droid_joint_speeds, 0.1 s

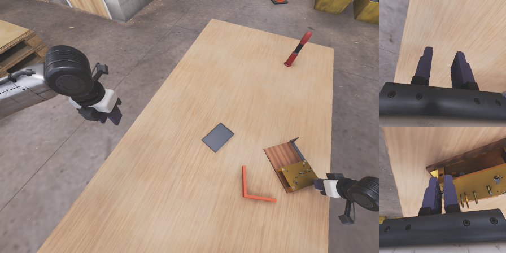R joints 32 96 -75 116 65 -36 28, 319 -525 59, 26 2 -97, -9 100 0, 8. L joints 94 55 -85 118 96 -97 -124, 451 250 320, 0 1 -100, -12 -99 -1, 32. Torso joints 334. Base. Head 2 62. Camera 224 2 704, 47 2 -88, 3 -100 0

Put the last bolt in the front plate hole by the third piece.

[0.00, 0.00, 0.00, 0.00, 0.00, 0.00, 0.00, 0.76, 0.00, 0.00, 0.00, 0.00, 0.00, 0.00, 0.00, 0.66, 0.000, 0.000, 0.000, 0.00, 0.00, 0.00]
